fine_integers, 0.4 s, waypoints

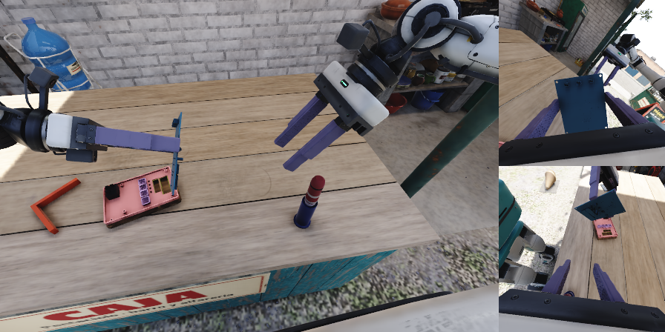R 417 -145 267, 1 61 -80, 100 -3 -1, 56. L 471 77 274, 0 -94 -35, -70 -25 67, 111. Base. Camera 146 -15 563, 64 -13 -76, -20 -98 0
41675,-14485,26697,-18728,-18220,-6245,5618,47073,7703,27446,18198,-7430,5135,11116,0,0,0

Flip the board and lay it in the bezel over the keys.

39684,-19579,25045,-21610,-20694,-2114,5618,48237,9943,24270,21044,-3666,1989,10114,-7,-2,-3
